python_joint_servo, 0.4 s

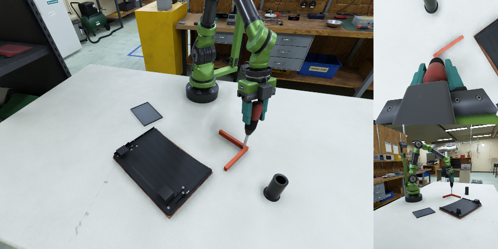R joints 4 9 -6 113 -13 51 -14, 400 -65 166, 24 -4 -97, -16 -99 0, 41. Camera 678 -441 542, -65 33 -69, 47 88 -2
arm.servo_j([0.069, 0.152, -0.096, 1.977, -0.219, 0.891, -0.247])
arm.gripper.move(0.041)

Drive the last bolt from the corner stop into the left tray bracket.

arm.servo_j([0.093, 0.150, -0.086, 1.986, -0.175, 0.877, -0.349])
arm.gripper.move(0.031)
